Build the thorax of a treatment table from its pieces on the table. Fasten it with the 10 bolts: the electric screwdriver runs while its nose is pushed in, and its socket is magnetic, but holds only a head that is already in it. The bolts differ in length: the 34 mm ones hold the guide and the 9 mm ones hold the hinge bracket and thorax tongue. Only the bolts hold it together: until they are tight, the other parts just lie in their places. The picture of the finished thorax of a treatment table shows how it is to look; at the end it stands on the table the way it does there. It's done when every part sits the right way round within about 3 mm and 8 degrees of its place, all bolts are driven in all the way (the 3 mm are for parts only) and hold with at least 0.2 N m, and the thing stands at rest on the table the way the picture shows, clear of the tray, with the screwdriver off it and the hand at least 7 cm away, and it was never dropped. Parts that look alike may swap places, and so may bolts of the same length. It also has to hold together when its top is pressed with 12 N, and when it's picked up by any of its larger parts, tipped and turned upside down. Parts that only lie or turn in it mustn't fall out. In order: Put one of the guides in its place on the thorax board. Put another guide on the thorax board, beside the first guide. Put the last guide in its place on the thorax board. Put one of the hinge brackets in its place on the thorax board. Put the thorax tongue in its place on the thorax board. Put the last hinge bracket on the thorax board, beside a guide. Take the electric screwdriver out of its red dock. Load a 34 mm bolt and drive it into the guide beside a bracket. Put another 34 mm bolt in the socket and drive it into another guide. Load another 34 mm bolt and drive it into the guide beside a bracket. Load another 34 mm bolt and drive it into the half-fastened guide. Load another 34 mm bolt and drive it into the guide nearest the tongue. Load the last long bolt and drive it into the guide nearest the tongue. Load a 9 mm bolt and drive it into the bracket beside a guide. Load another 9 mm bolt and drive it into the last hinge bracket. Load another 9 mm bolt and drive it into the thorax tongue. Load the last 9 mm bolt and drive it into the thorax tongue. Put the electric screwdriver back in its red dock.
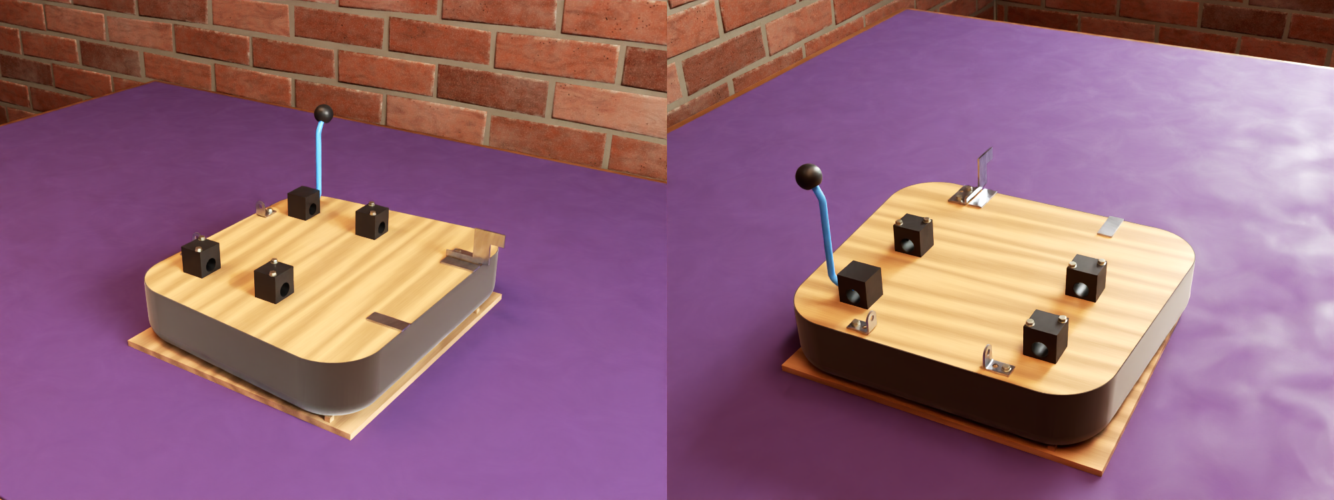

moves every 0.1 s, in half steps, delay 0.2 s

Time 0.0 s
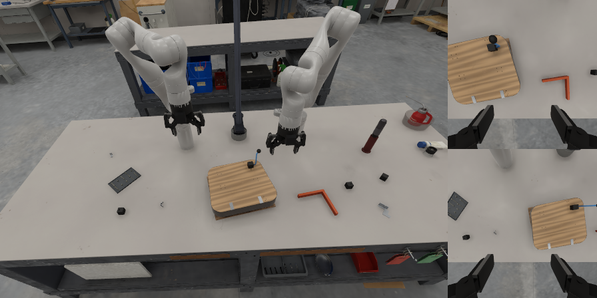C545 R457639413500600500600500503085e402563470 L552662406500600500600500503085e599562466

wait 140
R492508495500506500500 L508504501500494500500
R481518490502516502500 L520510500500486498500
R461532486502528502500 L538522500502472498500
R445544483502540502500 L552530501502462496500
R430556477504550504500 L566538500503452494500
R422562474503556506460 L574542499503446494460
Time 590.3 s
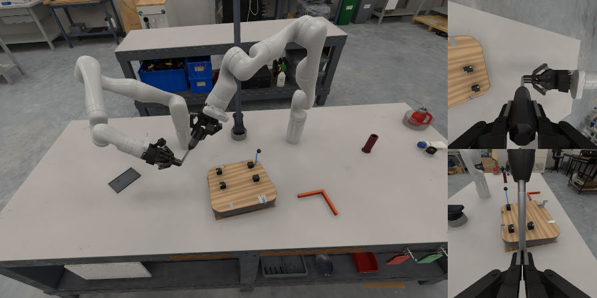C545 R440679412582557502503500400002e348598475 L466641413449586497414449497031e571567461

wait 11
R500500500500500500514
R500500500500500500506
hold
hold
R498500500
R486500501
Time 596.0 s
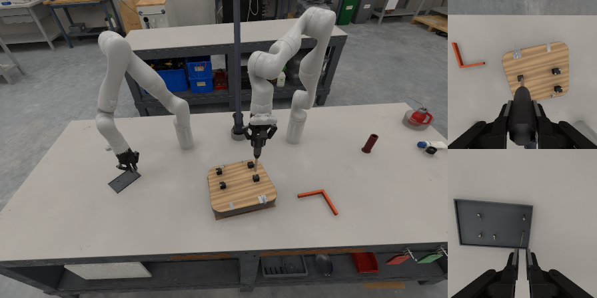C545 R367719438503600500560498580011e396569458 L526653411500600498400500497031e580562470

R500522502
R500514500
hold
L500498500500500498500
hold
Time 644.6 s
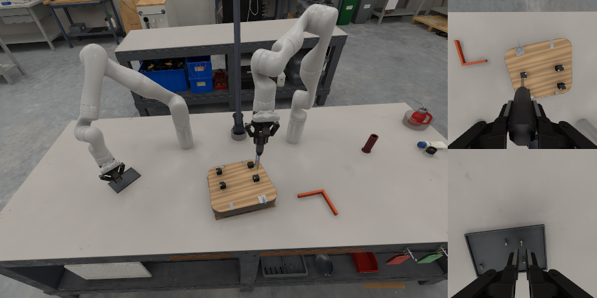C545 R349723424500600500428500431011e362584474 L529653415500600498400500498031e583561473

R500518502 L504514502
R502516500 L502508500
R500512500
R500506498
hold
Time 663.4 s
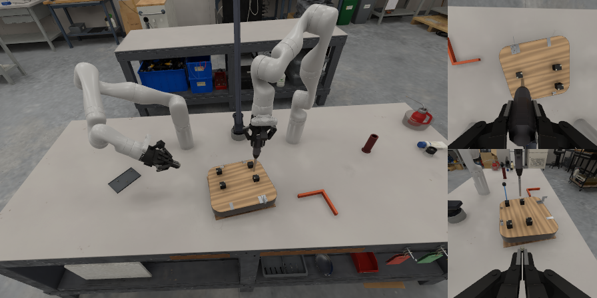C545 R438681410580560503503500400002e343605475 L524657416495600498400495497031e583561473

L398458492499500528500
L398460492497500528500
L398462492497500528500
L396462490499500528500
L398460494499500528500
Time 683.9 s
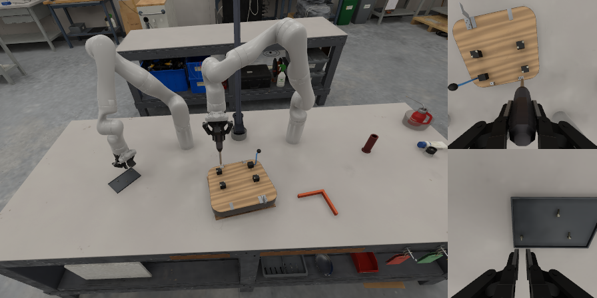C545 R354722448483597515437501422011e373575474 L485666435499600499400499497031e556569468

hold
hold
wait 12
R502508500500502500500 L500504500
R502518500500504500500 L500512498
R502522500500504500500 L502516498
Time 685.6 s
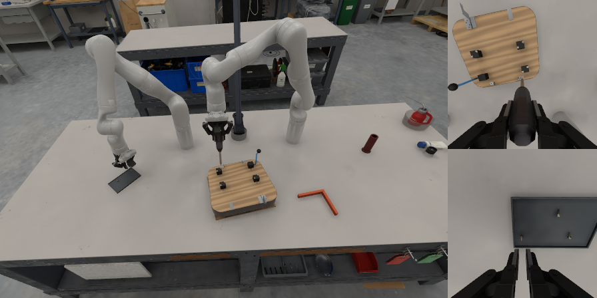C545 R354722448483597515437501422011e373575474 L485666435499600499400499497031e556569468

R500520498 L502512498
R500516498 L500504500
R500512498
R502506498
R502504500
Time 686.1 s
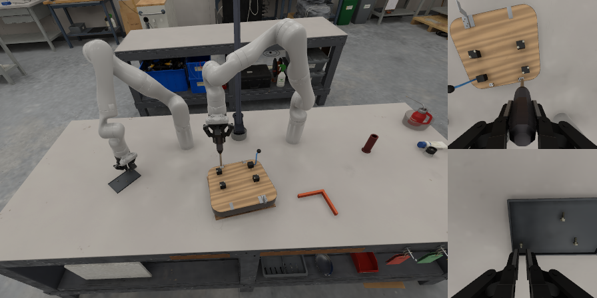C545 R354727448483597515435501424011e371578470 L485669435499600499400499497031e556570467

hold
R502502502500502500497
hold
hold
hold
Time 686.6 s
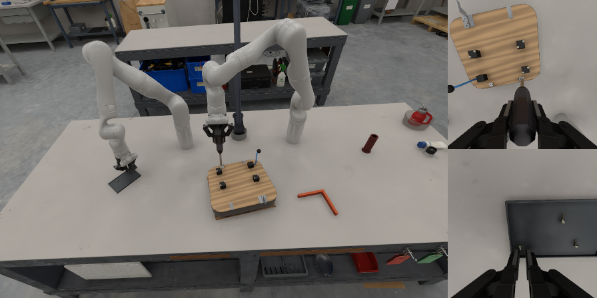C545 R354728447483597515435500424011e371579469 L485669435499600499400499497031e556570467

hold
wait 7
L500500500
R502500498495500493500
R505500494489500487500 L498500498
R503502494484500480500
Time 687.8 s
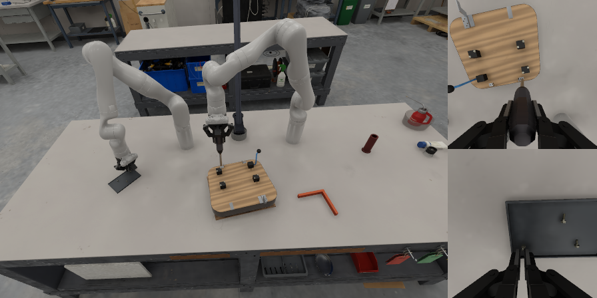C545 R354728447483597515435500424006e371579469 L485669435499600499400499497031e556570467

R500504496482500478500
R498504500486500483500
R498506498489500489500
hold
R498504502498500498500 L500498500
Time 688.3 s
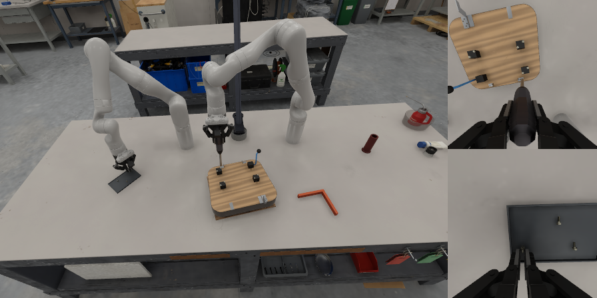C545 R355728446497600503435500424006e363581484 L485669435499600499400499497031e556570467

hold
R500504502500500500500
R500504502500500500495
hold
hold
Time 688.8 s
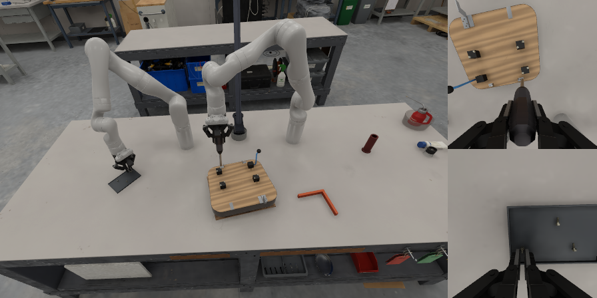C545 R355729446500600500435500424006e361582488 L485669435499600499400499497031e556570467

R500498500
hold
R498504500
hold
hold
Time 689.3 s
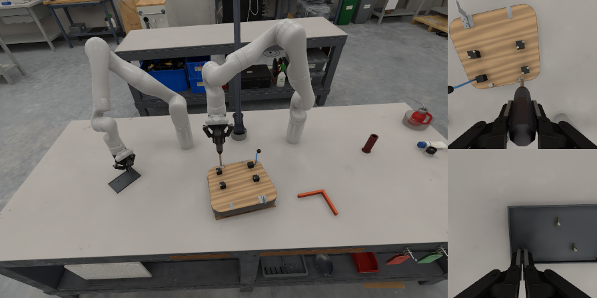C545 R355729446500600500435500424002e361582488 L485669435499600499400499497031e556570467

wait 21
L500502500
L500506500
L500506500
hold
hold
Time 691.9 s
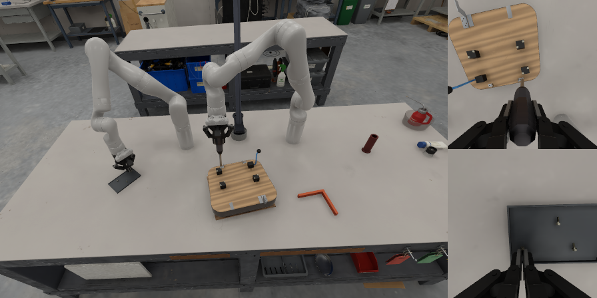C545 R355729446500600500435500424002e361582488 L485670435499600499400499497031e555570467

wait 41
R500502500 L500502500
R500498500 L500508500
R500494500 L502512500
R500490500 L504514500
R500484500 L506514501
R502474500
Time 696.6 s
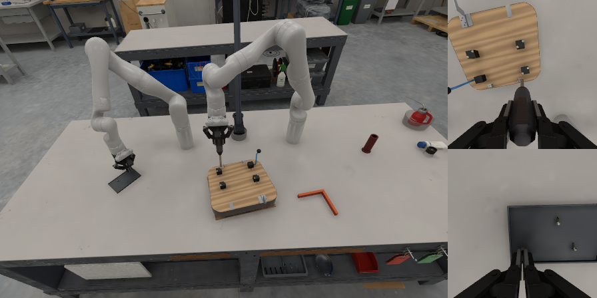C545 R355728446500600500435500424002e361582488 L485671435499600499400499497031e555570466

R515462493500496496500 L502510500
R534452485501492488500
R555450473500486480500 L502512500
R576456467499480474500
R586462460497478470500e470524515
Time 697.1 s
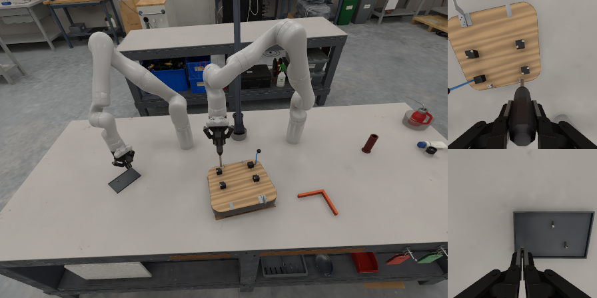C545 R358720445503600500437502422002e365578493 L485671435499600499400499497031e556570467

R590462459497476468500
R590464459497476466500
R590468459495476465500
R590468459493478467500
R591464457491478467500
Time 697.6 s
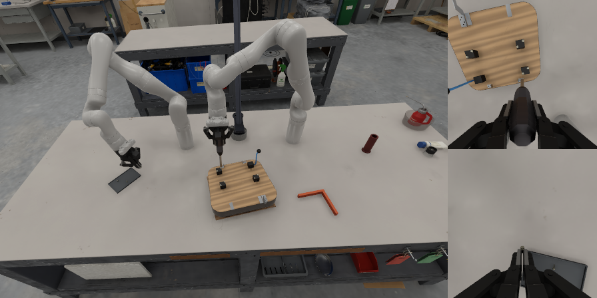C545 R379709435528596501456513411002e360583496 L485672435499600499400499497031e556570467

R591464457489478467500 L502512500
R591466457489480467500
R593466457489480467500
R590466461487480467500
R590466463485482466500
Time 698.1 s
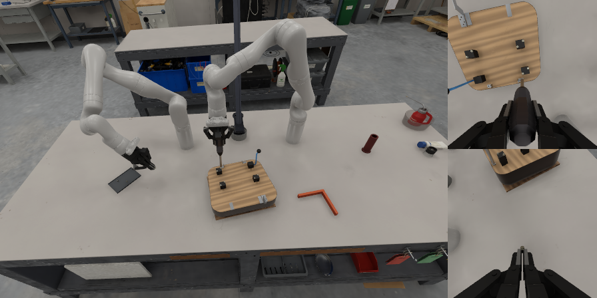C545 R400701425551586501476515404002e350593491 L485672435499600499400499497031e556570467

R592464461483484468500
R588464464485486470500
R577464469486488475500e472560461 L502512498
R562464478490490481500
R548464485493494487500 L502512500
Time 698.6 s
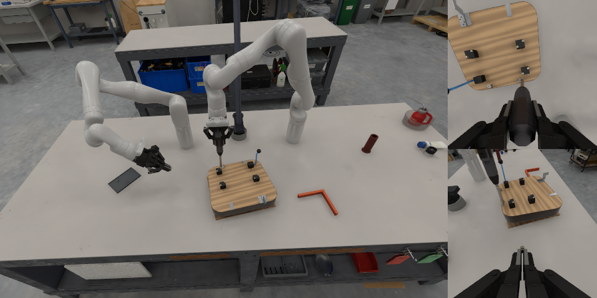C545 R425691414573569502496507400002e341607480 L485672435499600499400499497031e556570467

R533468491 L504512500500500498500
R518478496
R510490499
hold
hold
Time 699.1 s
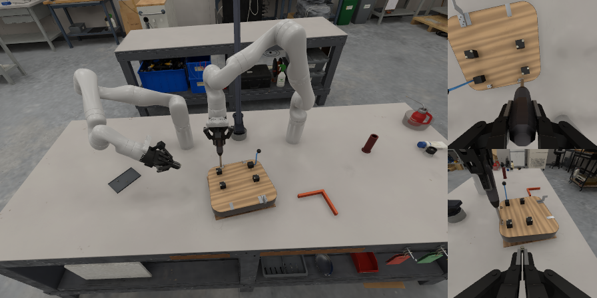C545 R438682410580559503503500400002e339611475 L485672435499600499400499497031e555570466

hold
hold
L502512500
hold
hold
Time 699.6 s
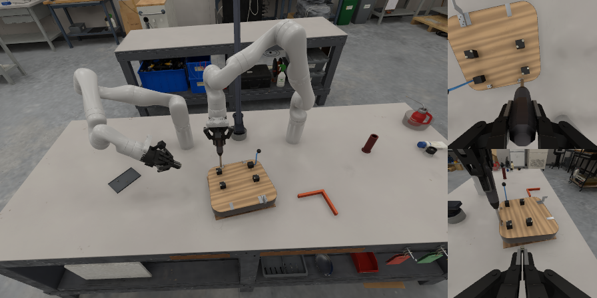C545 R439682410581559503503500400002e340611475 L485672435499600499400499497031e555570466

L504512500
hold
hold
hold
hold
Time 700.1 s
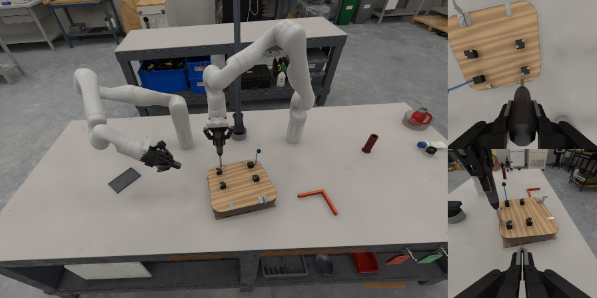C545 R439682410581559503503500400002e340611475 L485673435499600499400499496031e555570466

L504512500
hold
hold
L504512502
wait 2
L504512500
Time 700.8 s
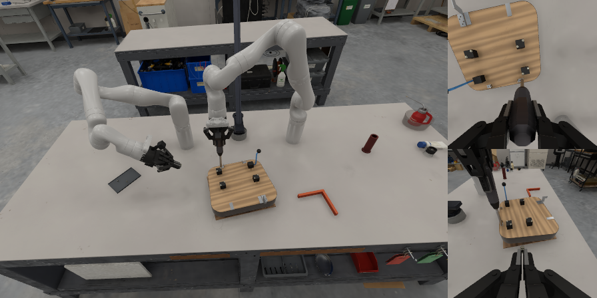C545 R439682410581559503503500400002e340611475 L485673435499600498400499497031e555570466

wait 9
L504508500
L504496500
L504478500
L506456501
L504428496
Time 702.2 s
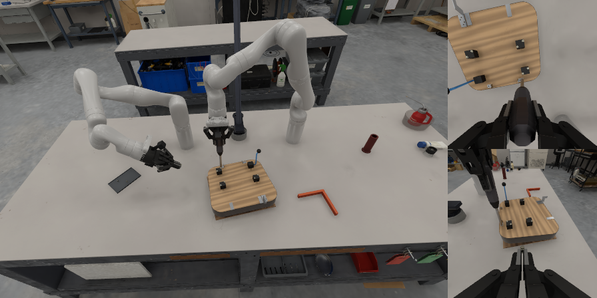C545 R439682410581559503503501400002e340611475 L485672435499600499400499497031e556570467

L493420489499500506500
L482424478500500516500
L468426457499500530500
L459434442498500538500
L456434435498500544500
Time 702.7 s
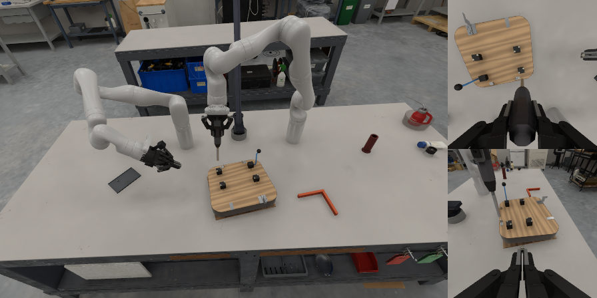C545 R439682410581559503503500400002e340611475 L483654432492600499400492497031e559568468

L456436437498500544500e548494481
L457438442498500540500
L460452452499500534500
L463480464499500526500
L470506477500500516500
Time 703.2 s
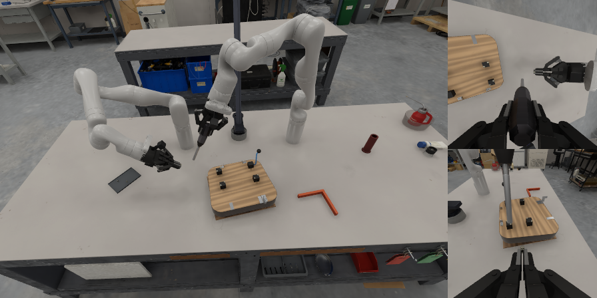C545 R439682410580559503503500400002e340611475 L472638416457590498410457498031e570566464

L479518490
L488514497
hold
hold
hold
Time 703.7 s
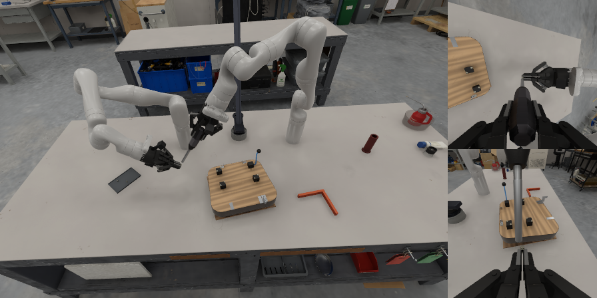C545 R439682410581559503503501400002e340611475 L466640412449586498414449498031e571567460

hold
hold
L500498500500500502500
hold
L500498500
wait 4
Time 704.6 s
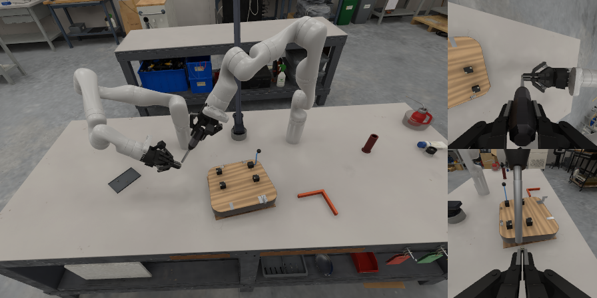C545 R439682410581559503503501400002e340611475 L466640412449586498414448498031e571567460

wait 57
R500498502
R502496504
R503492506
R504492504
R502494504
R502496502
hold
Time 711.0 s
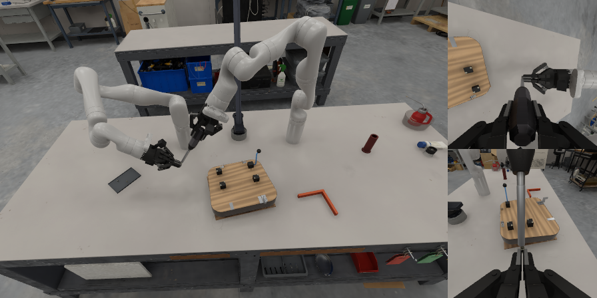C545 R439680411580559503503501400002e340610476 L466640412449586498414449498031e571567460

hold
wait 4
R500498500
R502494500
R504490500
R506490501
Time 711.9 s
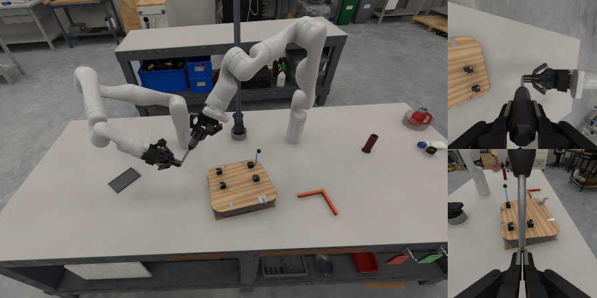C545 R440680411581559503503501400002e340610476 L466640412449586498414449498031e571567460

R510488501
R512486501
R510488501
R504496500
R500502500
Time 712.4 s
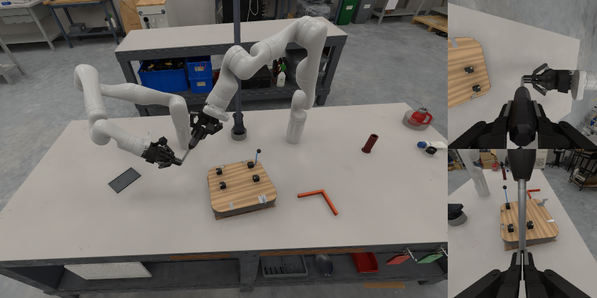C545 R441677411580560502502501400002e341608476 L467639412449586497414449498030e571567461

R498506500
R498506500
hold
hold
hold
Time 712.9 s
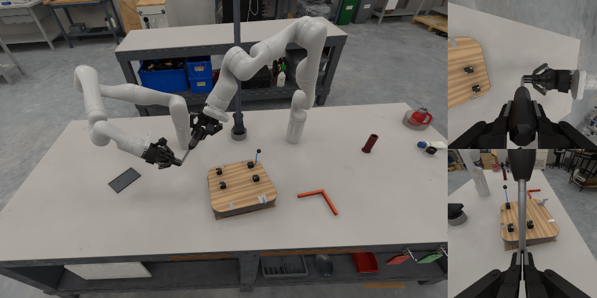C545 R440679411580559503503501400002e341609476 L466640412449586497414449498031e571567460

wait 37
R500500500500500500514
R500500500500500500506
hold
hold
hold
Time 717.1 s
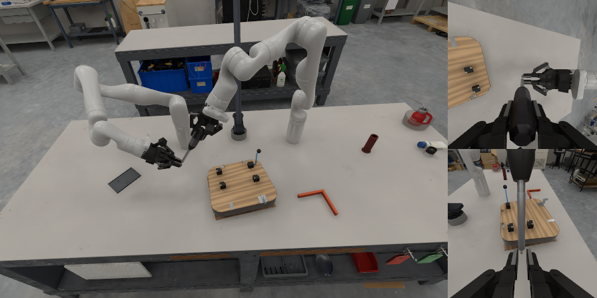C545 R440679411580559503503500400021e341609476 L466640412449586498414449498031e571567460

hold
R498500500
R486496501
R472492499
R450492501508508503500
R437498504520514506500 L502498500
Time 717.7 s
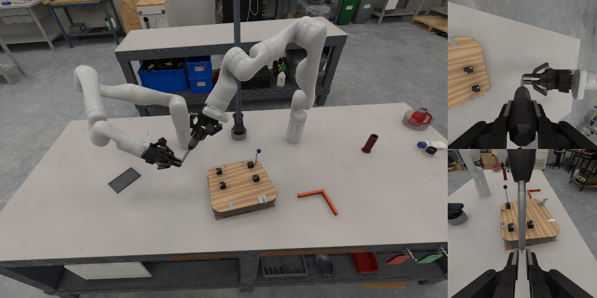C545 R439678411580559503503501400012e341609477 L466640412449586498414449498031e571567460

R437508506531524509500 L511502507500500498500
R449518509541532514500 L525508516499500492500
R455524512545538516500 L543516528499500486500
R455526510545540516503 L559524538500500482500
R453528509543540516500 L574530547500500478500
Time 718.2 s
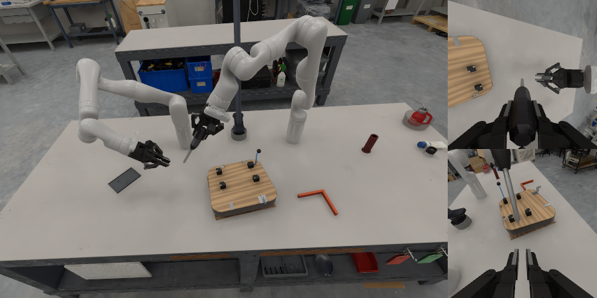C545 R425679412577564502485521403012e344602483 L469641413451587497413451498031e572566462

R451526507540542518500 L581534554501500474500
R451526507540542518497 L587532557501500472500
R451524507539544516500 L589532555503500472500
R453524509537544516500 L591530553503500472500
R451524509536546518500 L593532551501500470500
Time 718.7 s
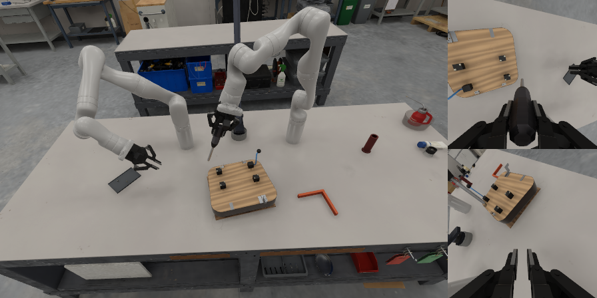C545 R413686415568573502451547427015e354590483 L485648424467594497406467498031e577562472

R455524508534546517500 L590530547501500472500
R455524506534548517500 L582530546501500474500
R455524506532550517500 L561532534502500480500
R455524506530550517500 L540538524501500486500
R453526509529550517500 L519534510
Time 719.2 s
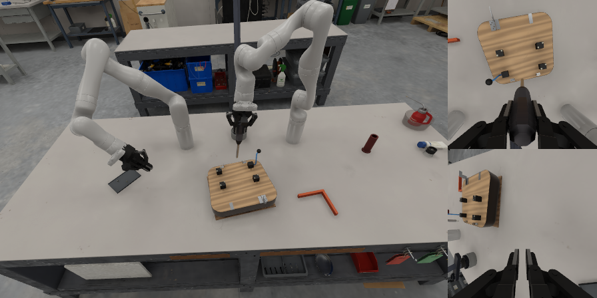C545 R400693417557582501420555478011e363582480 L511658439494600498400494497031e581559481

R453526509528550517500 L506524505
R453524509527552517500 L498508500
R453520507527552517500 L500502500
R453520509525554516500e523488486
R453522507522554518500
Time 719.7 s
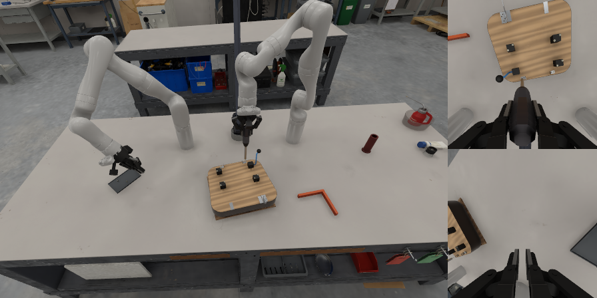C545 R389699419546589501414544527011e371577476 L516665442500600498400500497031e581559481

R455522512520554518500
R455522510518554518500
R453524509519556516500
R453524507517556516500
R451524507514556517500
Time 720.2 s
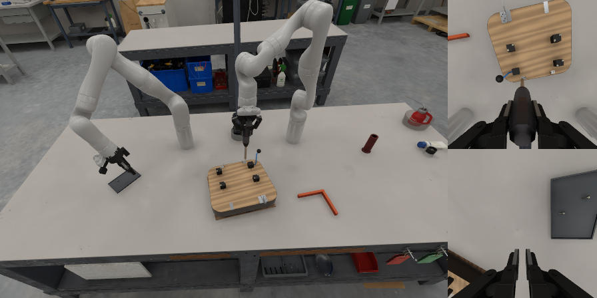C545 R375705422531595500439520576011e376574471 L517665442500600498400500497031e581559481

R451524507512558517500
R453522507513558515500
R455522512511558515500e512502481
R455522510508558517500
R453524509506558517500
